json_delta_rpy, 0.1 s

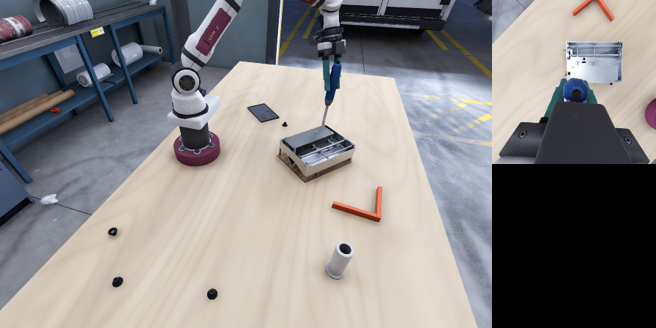R 437 202 236, 24 -27 -93, -76 -65 0, 29. Camera 400 -648 591, -23 71 -66, 95 30 0

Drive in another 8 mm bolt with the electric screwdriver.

{"arm": {"position": {"x": 0.1, "y": 0.0, "z": -1.5}, "grip": 0.00}}
